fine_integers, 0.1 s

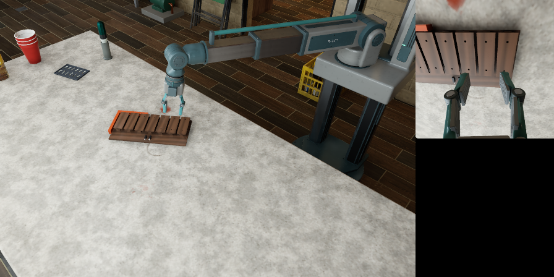R 801 -358 103, 11 -5 -99, -61 78 -11, 48. Base. Camera 1471 479 936, -53 -51 -68, -69 72 0
80115,-35840,10348,-9941,28832,-1337,4818,0,0,0

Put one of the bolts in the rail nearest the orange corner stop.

80115,-35878,10325,-9939,28831,-1329,4818,0,-867,0
